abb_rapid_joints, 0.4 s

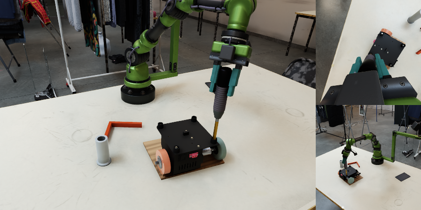R joints -24 40 -34 53 -146 -97 -93, 554 10 274, 19 -29 -94, -86 -52 -1, 38. Camera 999 -427 557, -77 42 -49, 47 88 2
MoveAbsJ [-24.5,40.0,-34.4,52.5,-145.9,-97.2,-92.7], vmax, fine, tool0;
g_MoveTo 38.3;

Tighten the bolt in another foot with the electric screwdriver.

MoveAbsJ [-24.7,40.0,-34.5,53.4,-146.3,-96.2,-93.0], vmax, fine, tool0;
g_MoveTo 28.4;
